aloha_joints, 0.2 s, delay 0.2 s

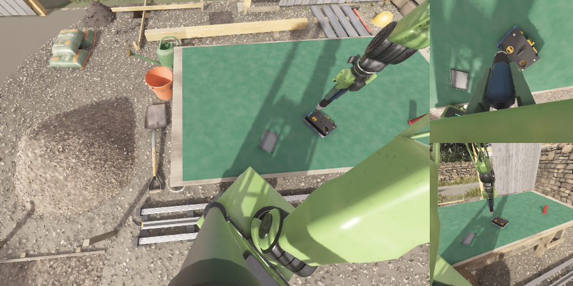R joints -17 25 124 1 30 144, 643 180 189, 1 1 -100, 79 -62 0, 32. Torso joints 578. Base. Camera -22 235 713, 25 26 -93, 72 -69 0
[-0.297, 0.437, 2.173, 0.017, 0.524, 2.517, 0.30, 0.578, 0.000, 0.000, 0.000]

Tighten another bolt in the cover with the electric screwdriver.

[-0.283, 0.431, 2.125, 0.018, 0.577, 2.504, 0.00, 0.578, 0.000, 0.000, 0.000]
